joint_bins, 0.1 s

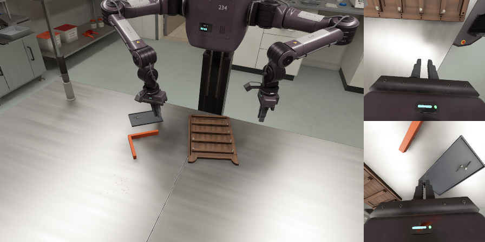R joints 88 41 -110 100 -65 4 -25, 436 -148 802, -11 15 -98, -12 -98 -13, 6. L joints 95 73 -108 123 -78 -6 -116, 366 300 862, 0 0 -100, -97 -26 0, 16. Torso joints 702. Base. Camera 1314 248 1490, -76 -24 -60, -33 94 4

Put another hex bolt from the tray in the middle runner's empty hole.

131 139 125 138 147 130 100 0 129 129 131 129 124 131 129 37 123 128 128 128
